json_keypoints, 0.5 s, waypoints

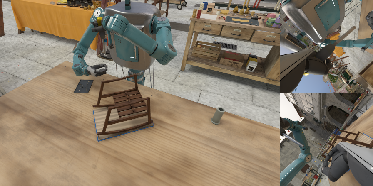R 451 58 193, -63 74 22, 76 65 -1, 0, tips 18 40 106, 19 53 107, 6 45 65. L 476 -6 426, 26 -96 -12, 96 25 8, 0, tips 36 -63 103, 20 -35 71, 5 -35 70. Base. Camera 1086 590 678, -68 -34 -65, -46 89 1
{"right": {"points": [527.4, -30.6, 166.6, 443.6, 51.6, 193.3, 458.8, 64.7, 193.1], "thumb": [18.4, 40.2, 105.8], "index": [19.0, 52.8, 107.2], "middle": [6.4, 44.8, 65.3]}, "left": {"points": [444.8, 109.5, 440.2, 485.5, -3.0, 426.9, 466.2, -8.0, 425.3], "thumb": [35.6, -62.6, 103.1], "index": [20.0, -35.5, 70.7], "middle": [5.4, -34.6, 69.8]}, "base": [0.0, 0.0, 0.000]}

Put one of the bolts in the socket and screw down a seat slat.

{"right": {"points": [527.4, -30.9, 169.5, 443.8, 51.6, 196.1, 458.9, 64.6, 195.9], "thumb": [18.4, 42.3, 104.5], "index": [19.5, 52.0, 106.1], "middle": [6.4, 44.3, 65.7]}, "left": {"points": [444.6, 109.6, 440.6, 485.6, -2.8, 427.1, 466.3, -7.9, 425.4], "thumb": [34.3, -63.9, 103.1], "index": [21.7, -46.5, 55.7], "middle": [5.9, -46.6, 57.7]}, "base": [0.1, 0.4, 0.000]}
